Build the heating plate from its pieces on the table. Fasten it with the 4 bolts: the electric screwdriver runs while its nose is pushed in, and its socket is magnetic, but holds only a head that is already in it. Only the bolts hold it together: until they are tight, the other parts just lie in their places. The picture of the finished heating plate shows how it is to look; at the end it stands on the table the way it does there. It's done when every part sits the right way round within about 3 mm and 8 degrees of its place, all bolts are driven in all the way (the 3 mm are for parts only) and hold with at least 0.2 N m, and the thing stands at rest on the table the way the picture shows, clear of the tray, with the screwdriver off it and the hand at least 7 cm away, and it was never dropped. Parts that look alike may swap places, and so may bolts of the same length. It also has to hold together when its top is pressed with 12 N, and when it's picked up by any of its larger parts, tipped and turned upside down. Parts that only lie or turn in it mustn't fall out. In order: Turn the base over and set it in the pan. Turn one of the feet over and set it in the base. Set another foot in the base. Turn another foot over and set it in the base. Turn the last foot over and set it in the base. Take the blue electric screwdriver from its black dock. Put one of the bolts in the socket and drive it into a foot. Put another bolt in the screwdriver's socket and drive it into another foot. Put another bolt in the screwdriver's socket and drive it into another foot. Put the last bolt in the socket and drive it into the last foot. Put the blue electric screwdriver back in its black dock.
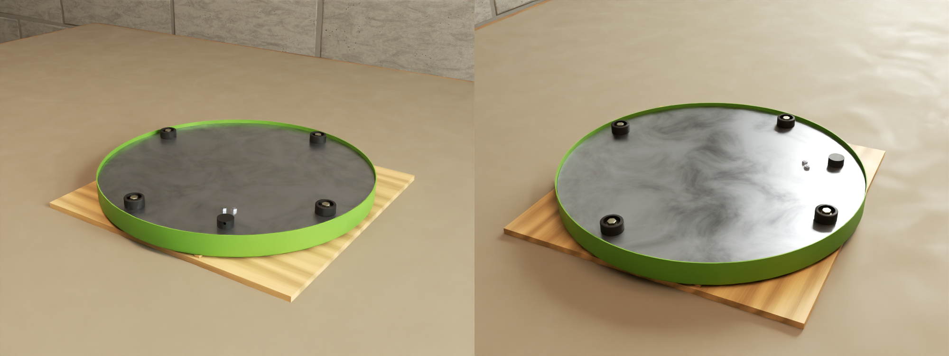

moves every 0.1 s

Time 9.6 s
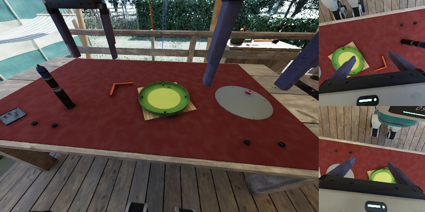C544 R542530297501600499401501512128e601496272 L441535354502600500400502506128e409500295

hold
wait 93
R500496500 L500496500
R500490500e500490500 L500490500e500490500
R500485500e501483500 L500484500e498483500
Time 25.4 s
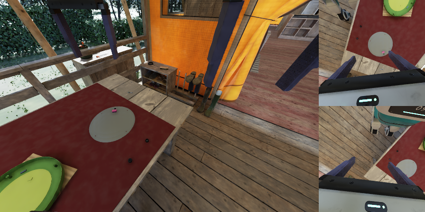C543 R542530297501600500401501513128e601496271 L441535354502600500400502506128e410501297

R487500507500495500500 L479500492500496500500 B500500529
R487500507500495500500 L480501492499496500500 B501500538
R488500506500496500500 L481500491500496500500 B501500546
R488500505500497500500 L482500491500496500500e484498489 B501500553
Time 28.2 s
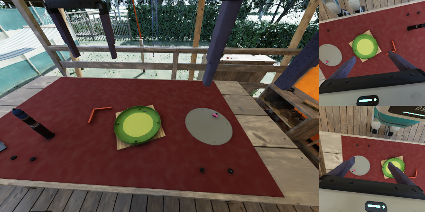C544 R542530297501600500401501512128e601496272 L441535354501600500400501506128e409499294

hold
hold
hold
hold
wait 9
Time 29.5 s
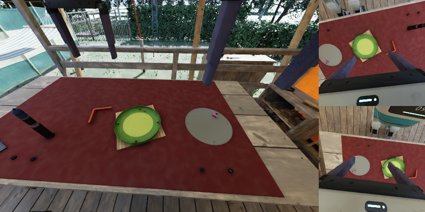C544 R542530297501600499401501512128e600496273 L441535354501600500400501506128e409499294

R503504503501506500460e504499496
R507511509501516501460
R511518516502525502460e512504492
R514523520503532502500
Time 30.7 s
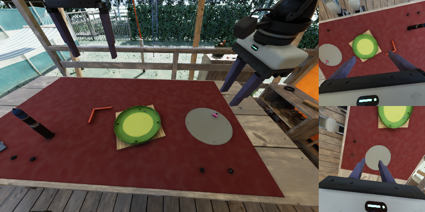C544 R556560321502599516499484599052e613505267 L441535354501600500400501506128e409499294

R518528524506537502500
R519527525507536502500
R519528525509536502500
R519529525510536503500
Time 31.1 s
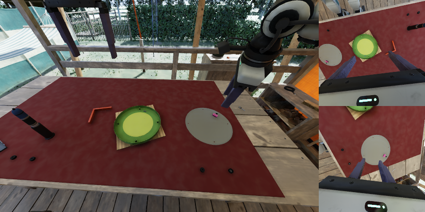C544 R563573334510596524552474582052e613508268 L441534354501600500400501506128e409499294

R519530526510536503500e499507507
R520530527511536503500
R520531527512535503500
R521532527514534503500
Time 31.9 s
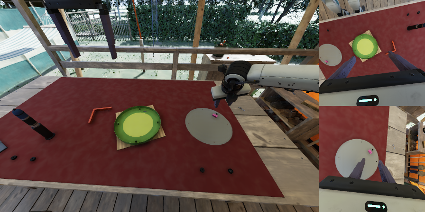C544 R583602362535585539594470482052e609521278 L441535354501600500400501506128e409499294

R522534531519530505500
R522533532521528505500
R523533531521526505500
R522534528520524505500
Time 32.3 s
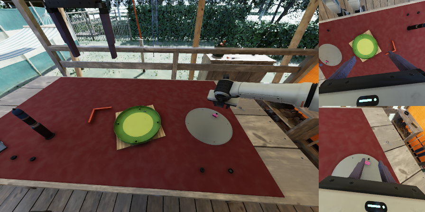C544 R594615377546576546578490438052e603532285 L441535354501600500400501506128e409499294

R518536523517519504500
R511538515512513502500
R506535508507507501500
R502529503e488517505
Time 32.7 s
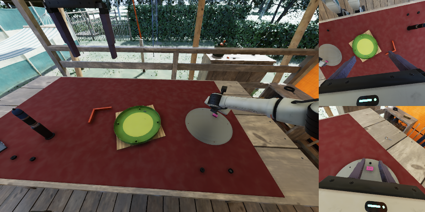C544 R599631383552570548566503425052e596546289 L441535354501600500400501506128e409499294

R500520501
R499509500
hold
hold
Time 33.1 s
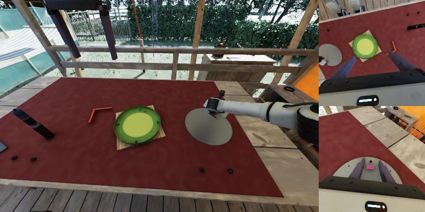C544 R599635383552570549566503425052e594549290 L441536354501600500400501506128e408500294

hold
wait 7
R499500500500500500496
R498505500
R496512500
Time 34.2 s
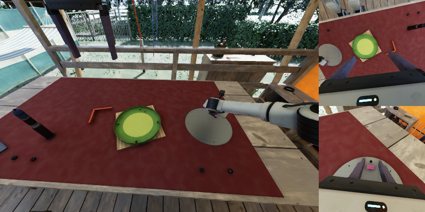C544 R599636383552570549566503425047e594550290 L441536354501600500400501506128e408500294

R496514500
R497512500
R499509500500499500500
R500507500
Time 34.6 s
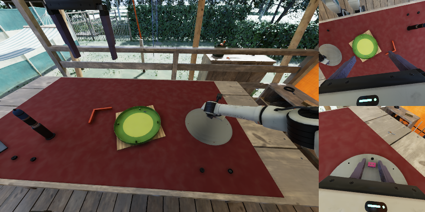C544 R598641383552570549567503426048e592553290 L441536354501600500400501506128e408500294

R500505499
hold
R500500500
R500500500500500500460
R500500500500500500460
R500500500500500500460
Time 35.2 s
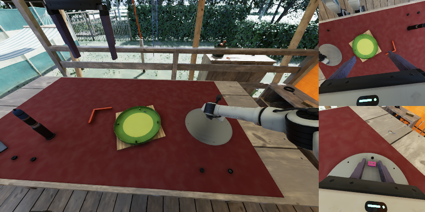C544 R598643383552570549567503426048e591554290 L441536354501600500400501506128e408500294

hold
R500500500500500500462
hold
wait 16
R498499503500499500500 L500501500500500499460
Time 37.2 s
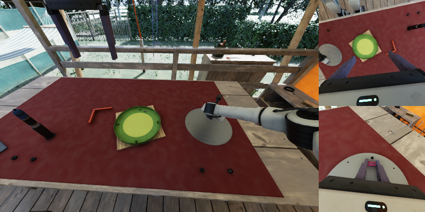C544 R598643383552570549567503426029e591554290 L441536354501600500400501506128e408500294

R491498510500494500500 L501503499498499498460
R482496519500488500500 L503506498496498496460e502502500
R477494523500486500500 L504508497495497494460
R474492524500485500500 L505509496494496493460
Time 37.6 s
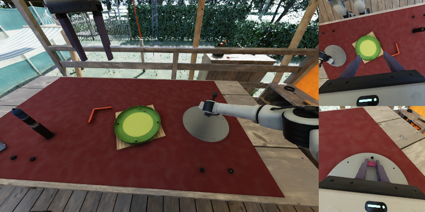C544 R589641391542570558579502439030e589553291 L442538353509599494400509502087e408500294

R472492524500484500500 L506511495493495491460
R471491522500483500500e491495505 L506513496492495490460
R471490520500484500500 L506513496491495490480
R469489518500484501500 L507513495491494490500
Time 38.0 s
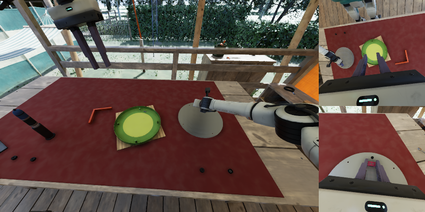C544 R575638400526570566592502462030e585553293 L445545351524596483403523492036e406505297

R469491515500484501500 L507513495491494490500
R468490513500483500500 L506512496491494490500
R467489511500483500500 L506511496491494490500
R466487508500484500500 L505509496491493491500
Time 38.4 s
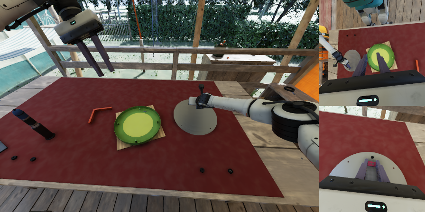C544 R560634405508570571599502487030e583552294 L448550349540588473409535479036e404512298

R465487505500484500500 L505508496491493491500
R464487503500484500500e496491503 L505508496491493491500
R464486500499483501500 L505508496491493491500
R463484498499482501500 L504508496490493491500
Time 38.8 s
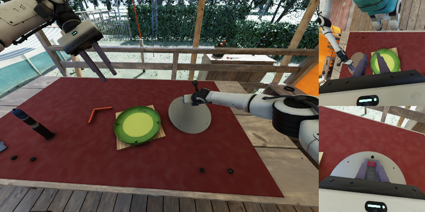C544 R543628405489570570599503513029e582548295 L451554347555577467417543464036e401518299

R462482494500482500500 L504507497490493492500
R460480490500480500500 L504506498490493492500
R460479485500479500500 L504506497490493492500
R462477481500478500500 L503505498491493492500
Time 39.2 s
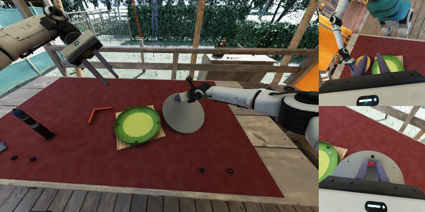C544 R526620399468570564590502543030e584545295 L453557345567564462428546448036e399525299

R465475476499477500500 L503505499491493492500
R468473472500477500500 L503505499490493492500e494510498
R473472468502477502500 L502505499489493493500
R479471465503477504500 L501504499490492493500
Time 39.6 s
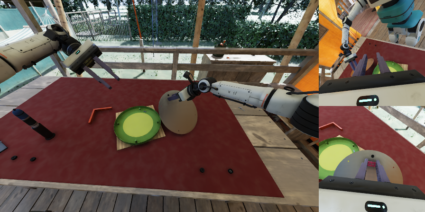C544 R513608385446568550570502572029e591545292 L454559345578549462440544434036e396530298

R487471463504477507500 L501504500490492493500
R494470462506478510500 L501503500490493493500
R503471464507479514500 L501503500490493493500
R511474467508481517500 L500503500489493493500
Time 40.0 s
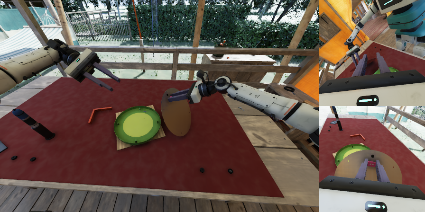C544 R512595368421551534542504591030e603553283 L455561345587534465453538421036e392536296

R519476470508482520500 L500503501489492493500
R525478474507484522500 L499503502489492493500
R532481479506487524500 L498503502489493493500
R535481483505489525500 L498503502490493494500
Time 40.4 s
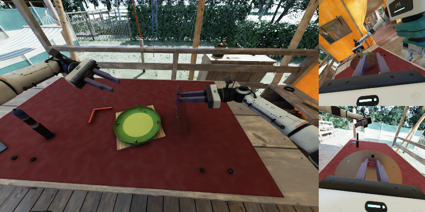C544 R523587358405523520522503598030e608566274 L455562345593521470464529411036e389541293

R532477487505491525500 L497503503490493494500
R518472490504494522500 L496503503489493493500
R492473491502497513500 L496503503489492493500
R469476491500498506500 L497503502489493494500
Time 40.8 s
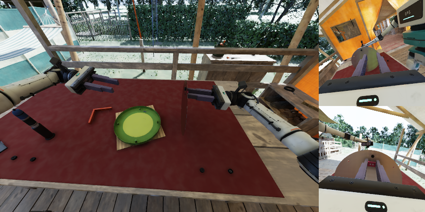C544 R528574353401492511511502599029e604572274 L453563346598506479479515403036e385546289

R459482491 L498503502489493494500
R457488493e497503502 L501504504489493494500
R456493492 L506503503490493494500
R456496492 L510502501492494495500
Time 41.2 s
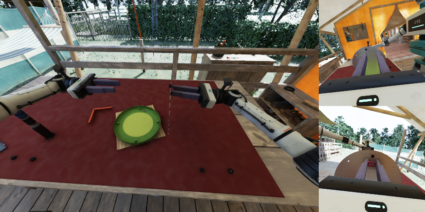C544 R509569350401491511511502599029e603574274 L455564348599494490490501401036e381550285

R458498492 L513501500495496497500
R461499493500498501500 L515501499
R464500493 L515501499499500499500
R464500494 L514501499
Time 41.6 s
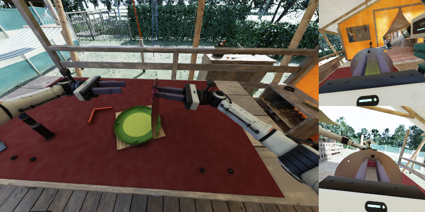C544 R494569348401491509509502600029e596576277 L461564347599492492492497400036e381551284

R461499493 L512500498
R460498493500499500500 L511499498
R466499494 L508500499
R476499496 L506500499
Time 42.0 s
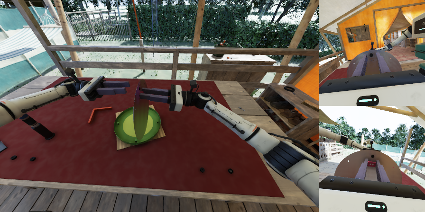C544 R476569345401491508508502600029e589578280 L466564347599492492492497400036e381551284

R489499497
R497498498 L501499500
hold
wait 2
R500499500500500501500
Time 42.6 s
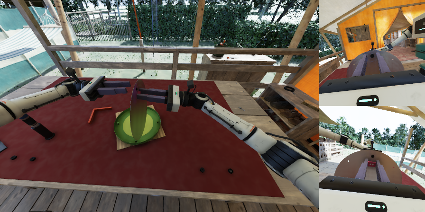C544 R474569344401491508508502600029e588578281 L467564347599492492492497400036e381552284

hold
hold
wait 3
L503500499500499500496
R500498500500500501500 L509500499500499499500
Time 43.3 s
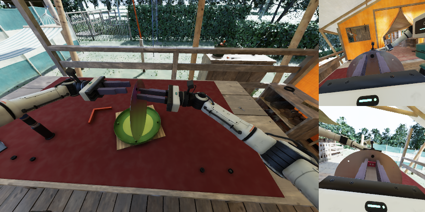C544 R474569344401491508508503600029e587579281 L467564347599492492492497400036e381552284

L514499498500500498500
L514499498500500498506
L511500499
L508500499
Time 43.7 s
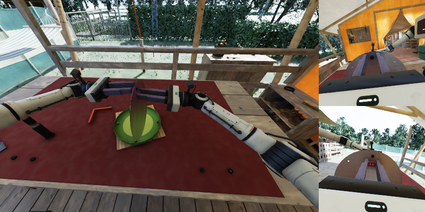C544 R474569344401491508508503600029e587579281 L473564346599489493492497400036e382553285

L506500499e500497501
Re502497501
hold
hold
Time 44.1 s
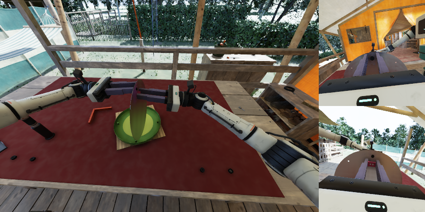C544 R474569344401491508508503600029e588578281 L474564346599489493493498400032e382552285

L500500499500500500468
hold
L500500500
hold
hold
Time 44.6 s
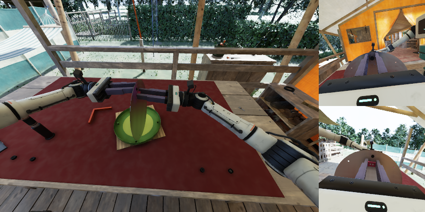C544 R474569344401491508508503600029e588578281 L474564346599489493493498400015e382552285

hold
R500499499
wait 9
R500499500500500500521
hold
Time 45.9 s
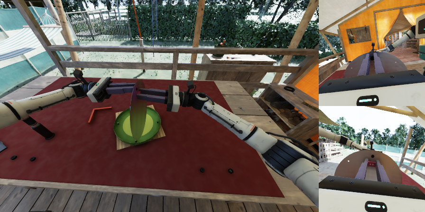C544 R474569344401491509508503600029e588578281 L474564346599489493493497400015e382552285

hold
hold
hold
hold
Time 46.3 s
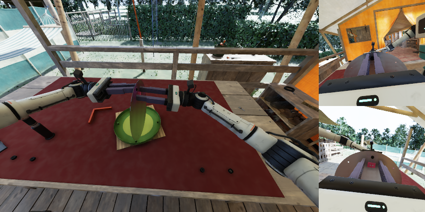C544 R474569344401491509508503600050e588578281 L474565346599490493493497400015e382552285

R506501499 L495497499500499499500
R515500498 L485498497500496500500
R526499497 L473499495500493501500
R536499496 L462499494500492501500
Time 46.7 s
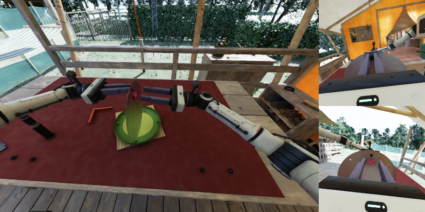C544 R480569344401491509509503600050e592577279 L468565345600491499499497400015e377551279

R542498496 L457498494500491501500
R545496496 L456498494500491500500
R540495495 L456498493500491499500
R531495496 L455499493500491499500
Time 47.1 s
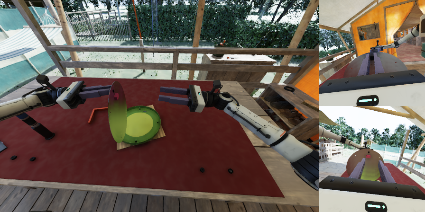C544 R499567342401491509509503600050e603576272 L448564343599492514513497401015e368547265

R519497498 L455499493501490500500
R508498499 L456500494501490500500
L458505494500491499500
R500500500 L459511495500491499500
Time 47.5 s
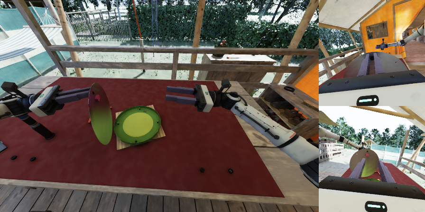C544 R504566342401491509508503600050e606575271 L431565341596493527527498404015e363543253

L463519496500491501500
L471524498499492503500
L491523503497494507500
L518518511495497512500
